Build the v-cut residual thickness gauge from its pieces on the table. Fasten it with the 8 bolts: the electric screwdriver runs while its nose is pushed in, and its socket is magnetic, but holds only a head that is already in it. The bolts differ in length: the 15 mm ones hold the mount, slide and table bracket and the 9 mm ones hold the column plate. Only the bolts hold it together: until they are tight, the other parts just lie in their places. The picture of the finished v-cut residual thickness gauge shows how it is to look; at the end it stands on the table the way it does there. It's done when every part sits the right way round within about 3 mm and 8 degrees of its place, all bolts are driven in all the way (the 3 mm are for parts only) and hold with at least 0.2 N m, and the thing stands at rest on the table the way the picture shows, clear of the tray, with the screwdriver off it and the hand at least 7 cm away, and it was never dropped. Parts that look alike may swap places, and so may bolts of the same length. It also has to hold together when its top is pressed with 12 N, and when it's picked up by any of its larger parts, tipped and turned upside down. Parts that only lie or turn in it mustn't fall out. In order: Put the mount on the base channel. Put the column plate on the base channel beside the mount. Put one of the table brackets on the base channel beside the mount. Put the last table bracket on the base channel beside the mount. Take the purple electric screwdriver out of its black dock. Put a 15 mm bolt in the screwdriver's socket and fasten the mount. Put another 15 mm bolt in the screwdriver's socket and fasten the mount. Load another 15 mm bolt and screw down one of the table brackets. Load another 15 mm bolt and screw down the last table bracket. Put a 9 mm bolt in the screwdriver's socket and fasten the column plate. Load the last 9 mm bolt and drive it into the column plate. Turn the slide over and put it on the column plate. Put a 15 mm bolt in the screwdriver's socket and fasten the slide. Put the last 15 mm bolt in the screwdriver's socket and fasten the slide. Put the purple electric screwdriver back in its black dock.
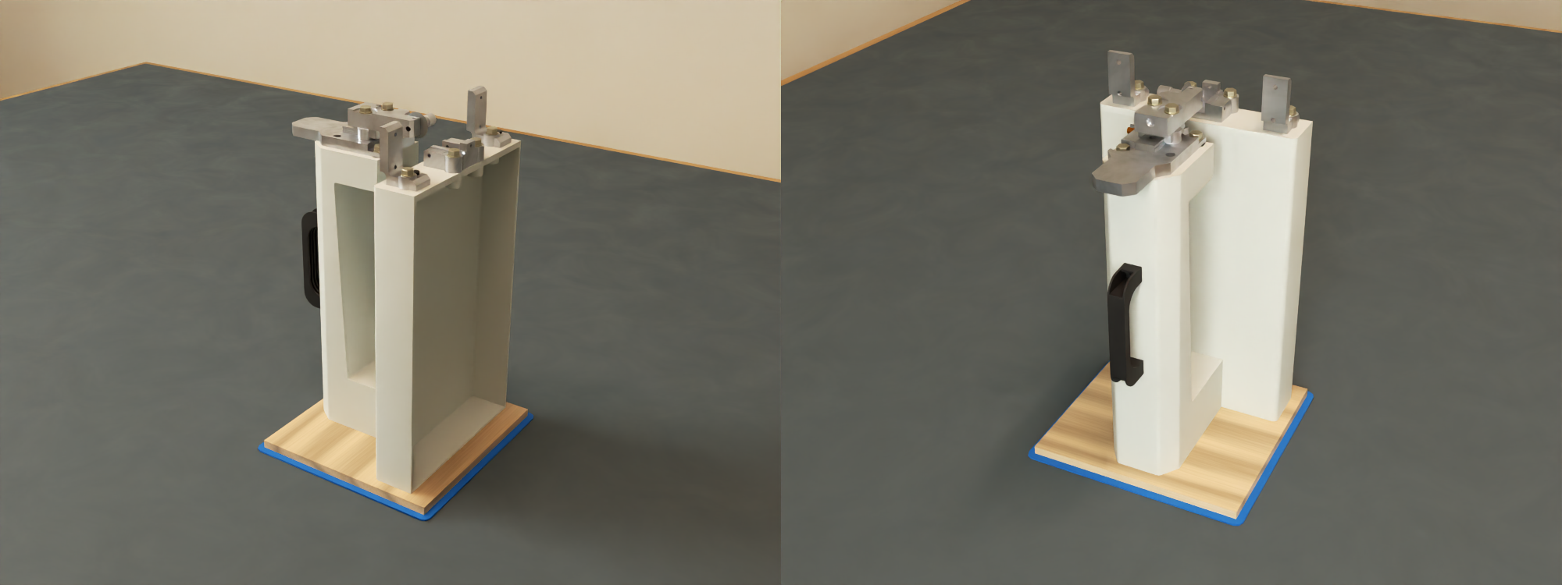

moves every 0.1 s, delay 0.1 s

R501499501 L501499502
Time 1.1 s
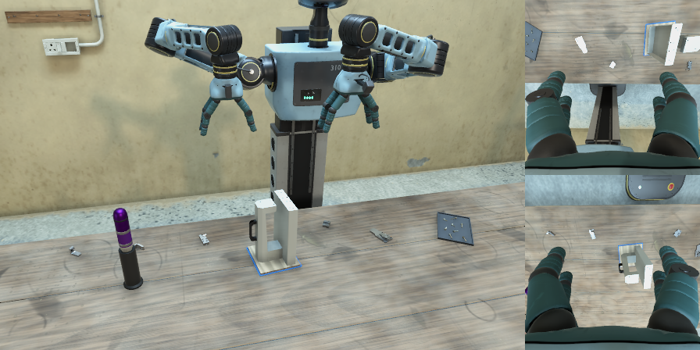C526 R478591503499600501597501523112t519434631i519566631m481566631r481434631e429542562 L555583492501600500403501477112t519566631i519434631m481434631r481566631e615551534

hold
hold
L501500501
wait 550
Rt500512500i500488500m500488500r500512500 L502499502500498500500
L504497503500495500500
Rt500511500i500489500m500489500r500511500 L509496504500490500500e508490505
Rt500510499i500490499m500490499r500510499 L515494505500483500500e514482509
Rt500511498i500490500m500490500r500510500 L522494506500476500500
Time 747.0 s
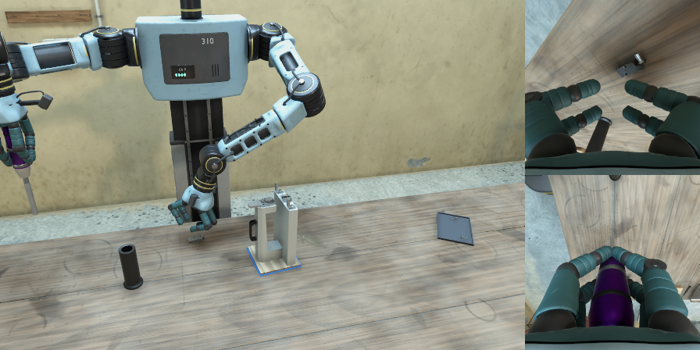C526 R376584439502600501523500403000t520493630i519505631m481509629r481491629e342549505 L449661487464593490587529461024t519520609i519480609m481480609r481520609e530572517

L500504501496519491500
L500504501497519491500e482494493
L500504501497519492500
L500503501497519492500
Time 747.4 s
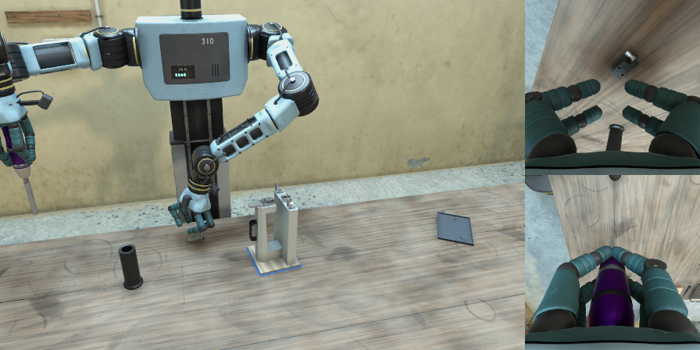C526 R376584439502600501523500403000t520493630i519505631m481509629r481491629e342549505 L449663487474596494577517438024t519520609i519480609m481480609r481520609e524570514

L500504502497519492500
L500504502498519492500
L500504501498519492500
L500504501499519493500
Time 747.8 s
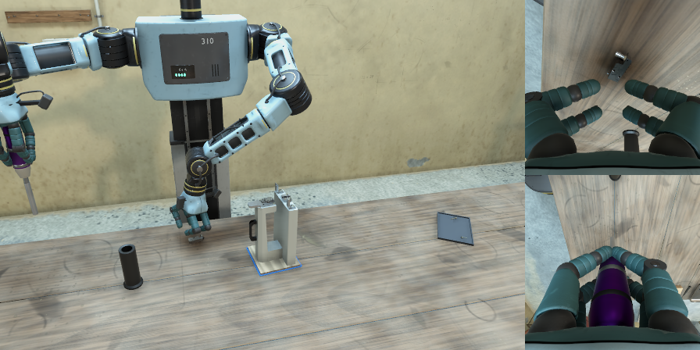C526 R376584439502600501523500403000t520493630i519505631m481509629r481491629e342549505 L448664487481598496564509424024t519520609i519480609m481480609r481520609e520569513

L500504501499518493500
L500504501499516494500
L499504501499515494500
L499503501499512495500
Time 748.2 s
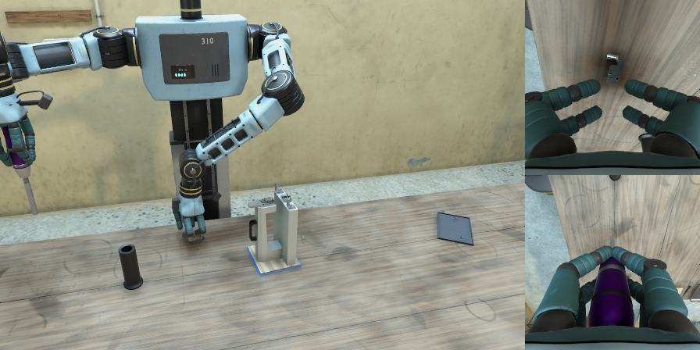C526 R376584439502600501523500403000t520493630i519505631m481509629r481491629e342549505 L448666487489599498544503410024t519520609i519480609m481480609r481520609e514570512

L500502501500510496500
L500501501500507497500e491498499
L501501501500506498500
hold
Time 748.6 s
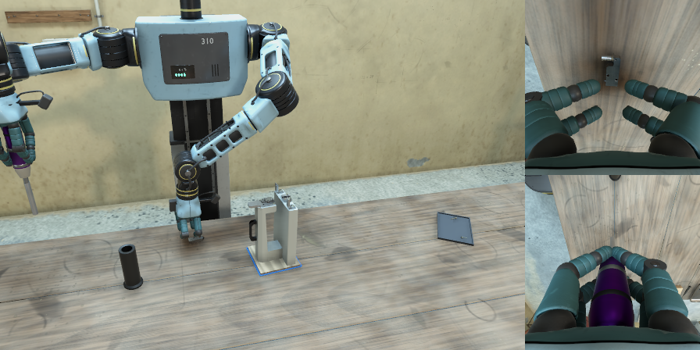C526 R376584439502600501523500403000t520493630i519505631m481509629r481491629e342549505 L448667487494600500534502406024t519520609i519480609m481480609r481520609e511570512

L501500502
hold
hold
hold
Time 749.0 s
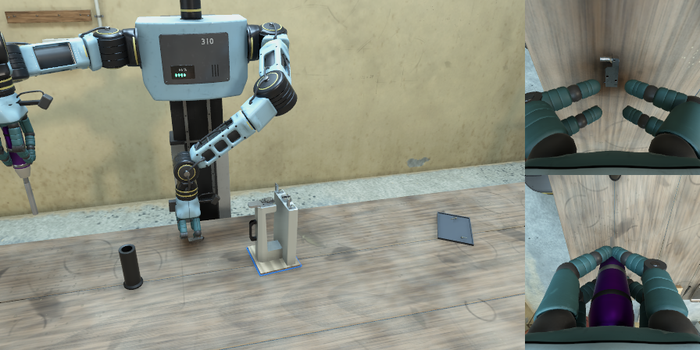C526 R376584439502600501523500403000t520493630i519505631m481509629r481491629e342549505 L448668487494600500531501405024t519520609i519480609m481480609r481520609e510569512

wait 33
L501501501500501500500
L502504501
L502509502501502500500
L503513503
L503515503501501501500
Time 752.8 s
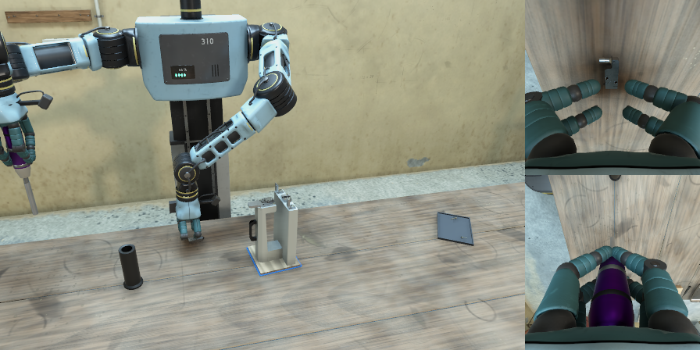C526 R376584439502600501523500403000t520493630i519505631m481509629r481491629e342549505 L448670487495600500530502405024t519520609i519480609m481480609r481520609e510571512

L502514502
L501511502
L501508501500500500500
hold
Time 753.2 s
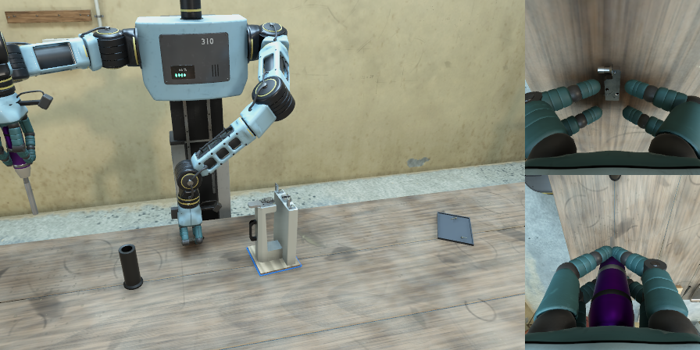C526 R376584439502600501523500403000t520493630i519505631m481509629r481491629e342549505 L448674488494600501529503405024t519520609i519480609m481480609r481520609e509575514

L501502502
hold
hold
hold
Lt500501501
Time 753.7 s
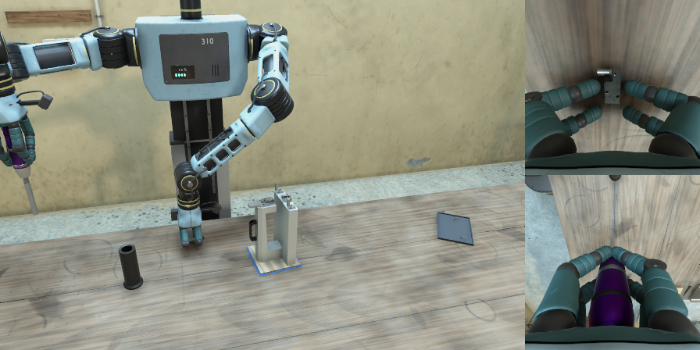C526 R376584439502600501523500403000t520493630i519505631m481509629r481491629e342549504 L448675488494600501529503404024t519520608i519480609m481480609r481520609e508575514

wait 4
L502500501t500500501i500501500m500501500r500499500
Lt500496501i500505500m500505500r500495500
hold
L501500502t500496500i500505500m500505500r500495500
Lt500495500i500505500m500505500r500495500
Li500505500m500505500r500495500
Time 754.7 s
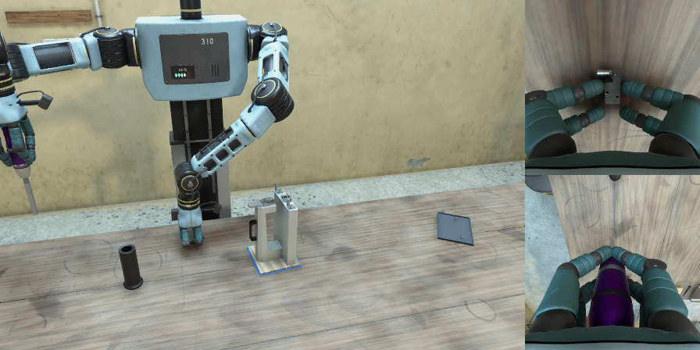C526 R376584439502600501523500403000t520493630i519505631m481509629r481491629e342549504 L449675488494600501529503404015t519516609i519485609m481485609r481515609e509575514

Lt500501500i500499500m500505500r500495500
Lt500502500i500499500m500505500r500495500
Lm500505500r500495500
Lm500505500r500495500
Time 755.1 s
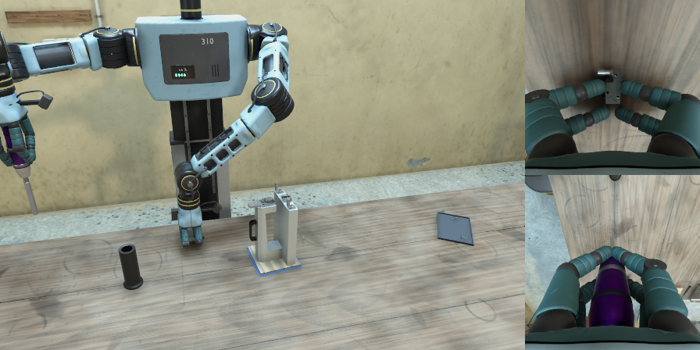C526 R376584439502600501523500403000t520493630i519505631m481509629r481491629e342549504 L449675488494600502529503404014t519516608i519485609m481490609r481509609e509575514

Lm500505500r500495500
Lt500499500i500503499m500501499r500499499
Lt500497498i500506497m500503496r500497496
Lt500495497i500508495m500505494r500495494
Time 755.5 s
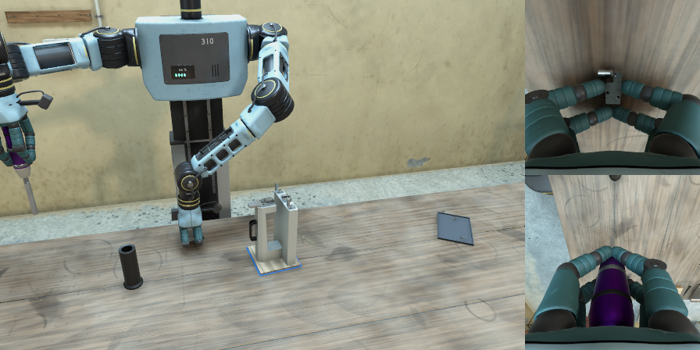C526 R376584439502600501523500403000t520493630i519505631m481509629r481491629e342549504 L449675488494600502529503404014t519516608i519486609m481493609r481507609e509575514

hold
Li500506496r500495496
Lt500496498m500505497r500495497
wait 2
L501499501
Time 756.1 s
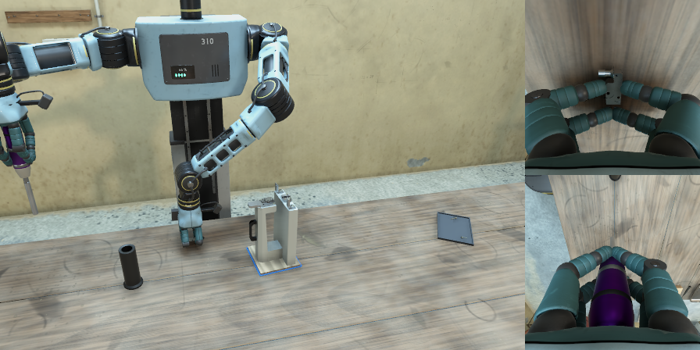C526 R376584439502600501523500403000t520493630i519505631m481509629r481491629e342549505 L449675488494600502529503404011t519515608i519487608m481494607r481506607e509575514

L501498501
L501497501
L501497501
L501496501
L501496501
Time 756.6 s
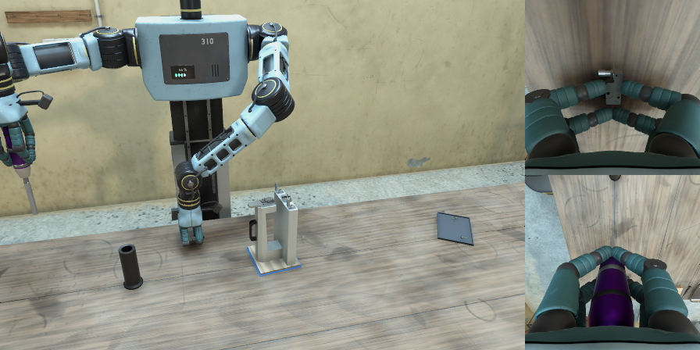C526 R376584439502600501523500403000t520493630i519505631m481509629r481491629e342549505 L449674488494600501529503404011t519515608i519487608m481494607r481506607e509574514

L501495502
L500493502
L500493502
L500494501
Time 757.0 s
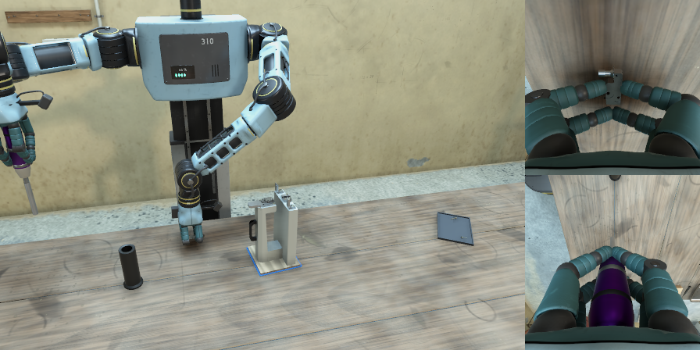C526 R376584439502600501523500403000t520493630i519505631m481509629r481491629e342549505 L449673488494600501529503404011t519515608i519487608m481494607r481506607e510574513

hold
hold
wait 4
Li500506497
hold
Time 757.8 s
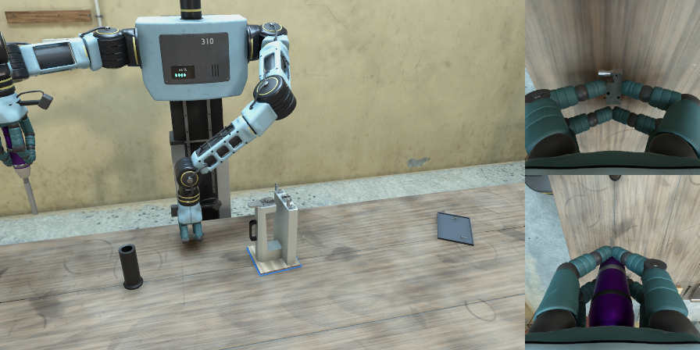C526 R376584439502600501523500403000t520493630i519505631m481509629r481491629e342549505 L449672488494600502529503404011t519515608i519487608m481494607r481506607e510573513

hold
hold
hold
L501497501
L501495501
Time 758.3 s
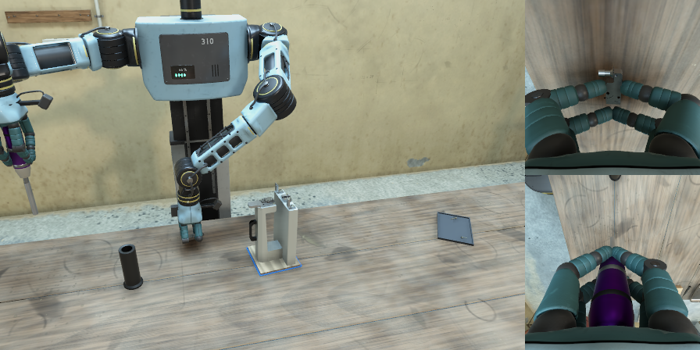C526 R376584439502600501523500403000t520493630i519505631m481509629r481491629e342549505 L449672488494600502529503404011t519514608i519487609m481494607r481506607e510573513

L502490501
L503486501
L504481500
L505476499500500501500i500506496e509483495
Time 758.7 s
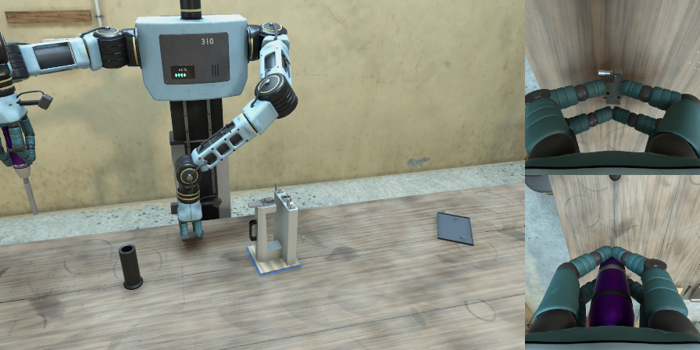C526 R376584439502600501523500403000t520493630i519505631m481509629r481491629e342549505 L449669488494600501529503404011t519514608i519487609m481494607r481506607e511571512

L507471499
L510467498500499501500
L513464497500499501500
L516462496
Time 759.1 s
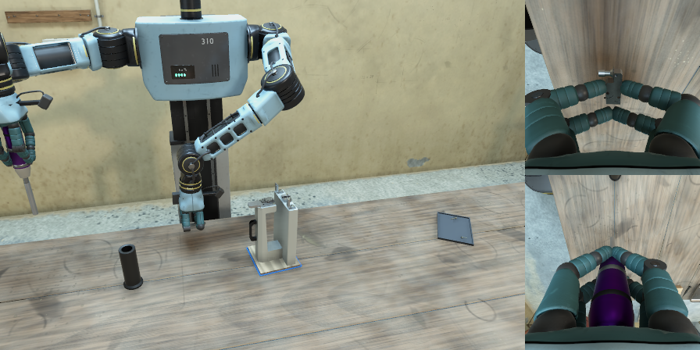C526 R376584439502600501523500403000t520493630i519505631m481509629r481491629e342549505 L451658487493600501530503405011t519514608i519487609m481494607r481506607e518562511

L518461495500500501500
L521461495500500501500
L524463493500499501500e526476504
L527465493
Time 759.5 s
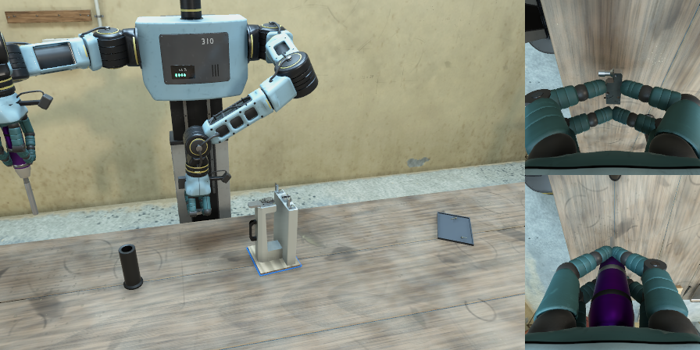C526 R376584439502600501523500403000t520493630i519505631m481509629r481491629e342549505 L458645485491600500530503405011t519514608i519487609m481494607r481506607e527554511

L530467491500499501500
L531469491
L533471490500500501500i500507496
L535474489500500501500
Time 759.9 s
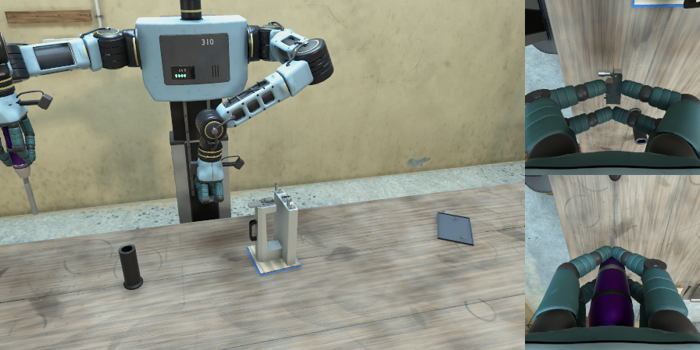C526 R376584439502600501523500403000t520493630i519505631m481509629r481491629e342550505 L467634481490600499531503405011t519514608i519487609m481494607r481506607e537547515

L537476488e525487514
L538479488500499501500
L539482489
L539484490500499501500
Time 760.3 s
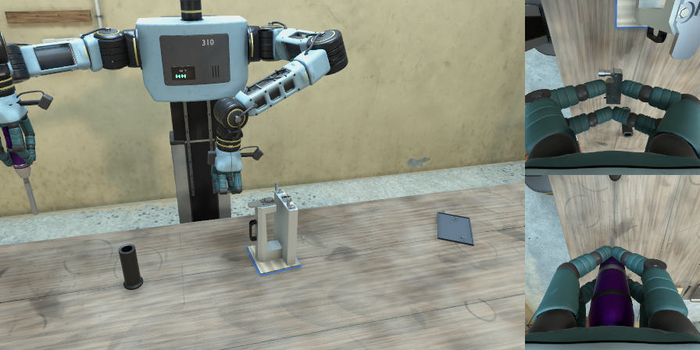C526 R376584439502600500523500403000t520493630i519505631m481509629r481491629e342550504 L478627478489599499531503405011t519514608i519487609m481494607r481506607e544544519

L539488490
L537491490500499501500e517497513
L533495491
L529499492
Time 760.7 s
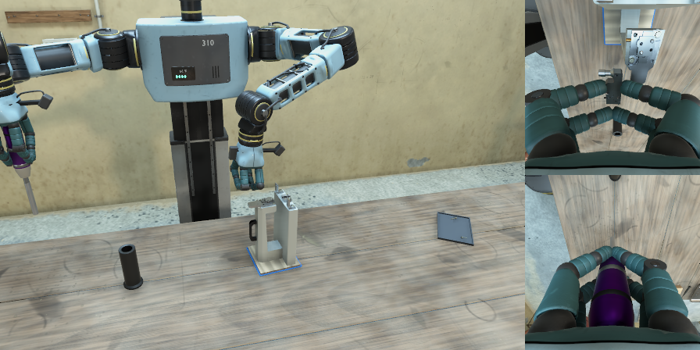C526 R376584439502600501523500403000t520493630i519505631m481509629r481491629e342549505 L493622473487599499532503405011t519514608i519487609m481494607r481506607e553542526

L524503493
L520505494t500496499
L515506496499500500500
L511506498
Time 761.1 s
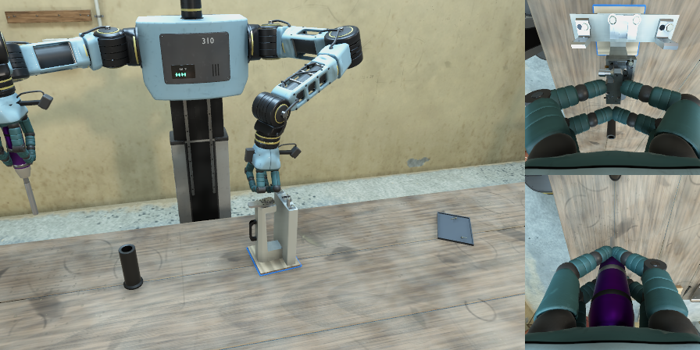C526 R376584439502600501523500403000t520493630i519505631m481509629r481491629e342549505 L500623471487599499533504406011t519515608i519487609m481494607r481506607e555543527

L506506500
L503505501
L501504501
hold
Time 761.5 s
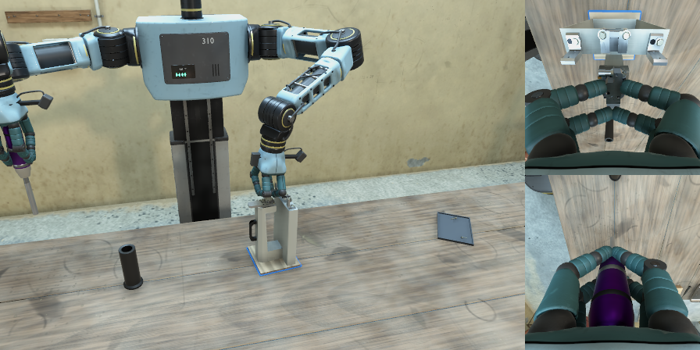C526 R376584439502600501523500403000t520493630i519505631m481509629r481491629e342549505 L503625470487599499533503406011t519514609i519487609m481494607r481506607e556545528

hold
Lt500496497
hold
hold
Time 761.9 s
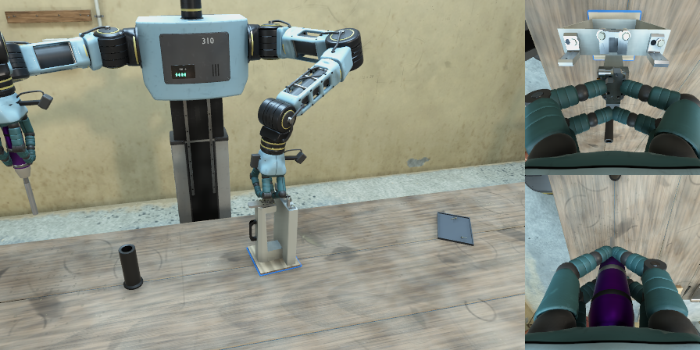C526 R376584439502600501523500403000t520493630i519505631m481509629r481491629e342549505 L503626470487599499533503406011t519514609i519487609m481494607r481506607e556545528

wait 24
L501500502
hold
L500502502501500499500
L500502501501500497500
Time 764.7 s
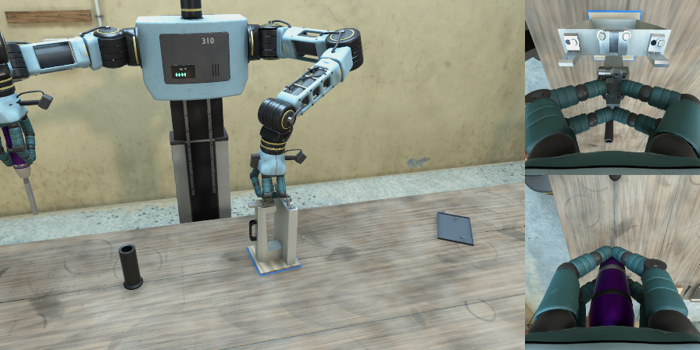C526 R376584439502600501523500403000t520493630i519505631m481509629r481491629e342549505 L503626470487599499533503406011t519514608i519487609m481494607r481506607e556545528

L500503501502500497500
L500502502501500497500
L500502502
hold
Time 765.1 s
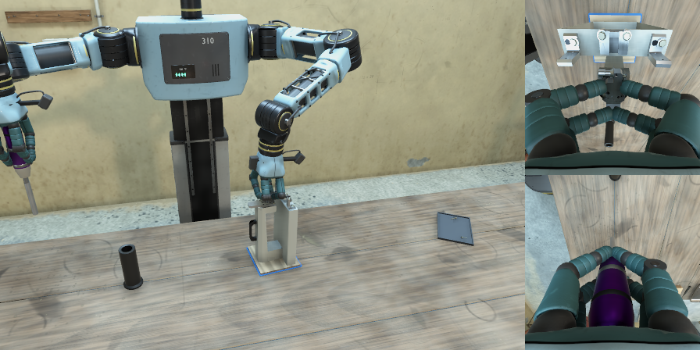C526 R376584439502600501523500403000t520493630i519505631m481509629r481491629e342549505 L503627470491600501533504406011t519514608i519487609m481494607r481506607e554545526

hold
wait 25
L502500501500499499500
hold
L502501501499500499500
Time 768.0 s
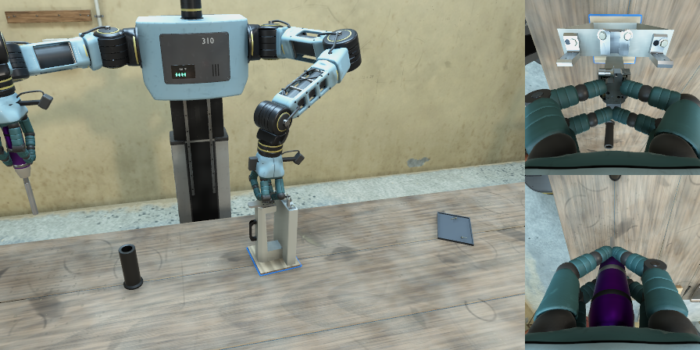C526 R376584439502600501523500403000t520493630i519505631m481509629r481491629e342549505 L503627470492600501533503406011t519514608i519487609m481494607r481506607e554545526

hold
L501501502
L501501502
hold
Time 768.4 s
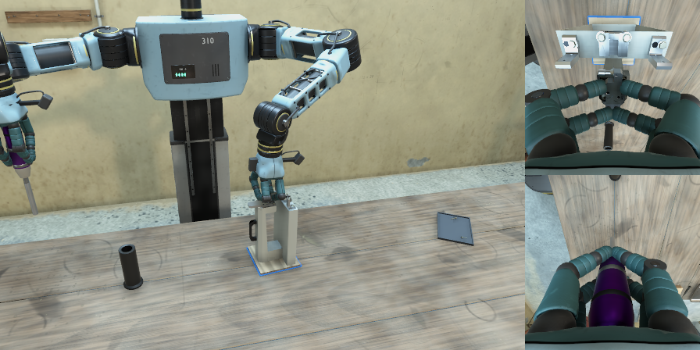C526 R376584439502600501523500403000t520493630i519505631m481509629r481491629e342549505 L503628470492600500533502406011t519514608i519487609m481494607r481506607e554545526

hold
hold
hold
hold
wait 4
